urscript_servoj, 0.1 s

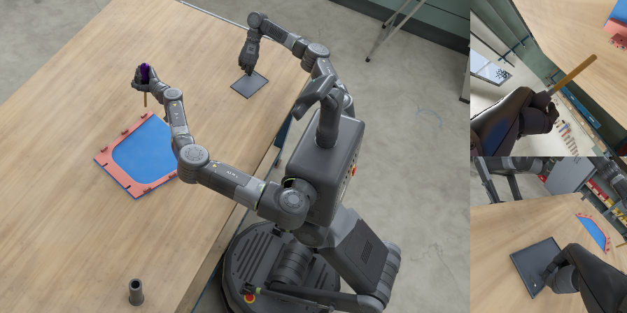R joints 75 58 -60 46 108 -105 -115, 480 -494 22, 0 0 -100, -24 97 0, 0, tips 15 43 124, 16 53 125, 7 45 63, -10 43 56, -22 42 51. L joints 97 3 -98 55 8 -31 -3, 793 -56 195, 96 27 -9, -25 96 15, 0, tips 36 -63 103, 20 -35 71, 6 -34 71, -9 -30 67, -21 -29 65. Torso joints 191. Base. Camera 1 1078 1631, 17 -57 -80, -89 -43 12
servoj([1.3070, 1.0184, -1.0556, 0.8089, 1.8805, -1.8267, -2.0054]) # right
rq_move(255) # right
set_thumb([0.015, 0.043, 0.124]) # right
set_index([0.016, 0.053, 0.125]) # right
set_middle([0.007, 0.045, 0.063]) # right
set_ring([-0.010, 0.043, 0.056]) # right
set_little([-0.022, 0.042, 0.051]) # right
servoj([1.6862, 0.0446, -1.7154, 0.9650, 0.1327, -0.5393, -0.0591]) # left
rq_move(255) # left
set_thumb([0.036, -0.063, 0.103]) # left
set_index([0.020, -0.035, 0.071]) # left
set_middle([0.006, -0.034, 0.071]) # left
set_ring([-0.009, -0.030, 0.067]) # left
set_little([-0.021, -0.029, 0.065]) # left
set_torso([0.191])
set_base([0.000, 0.000, 0.0000])

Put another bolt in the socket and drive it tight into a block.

servoj([1.3058, 1.0149, -1.0559, 0.8003, 1.8781, -1.8255, -2.0123]) # right
set_thumb([0.016, 0.054, 0.120]) # right
set_index([0.018, 0.041, 0.121]) # right
set_middle([0.007, 0.045, 0.062]) # right
set_ring([-0.010, 0.044, 0.056]) # right
set_little([-0.021, 0.042, 0.051]) # right
servoj([1.6895, 0.0451, -1.7170, 0.9661, 0.1452, -0.5389, -0.0635]) # left
set_thumb([0.034, -0.065, 0.102]) # left
set_index([0.021, -0.044, 0.057]) # left
set_middle([0.005, -0.044, 0.058]) # left
set_ring([-0.010, -0.041, 0.052]) # left
set_little([-0.022, -0.039, 0.047]) # left
set_base([0.000, 0.000, -0.0002])
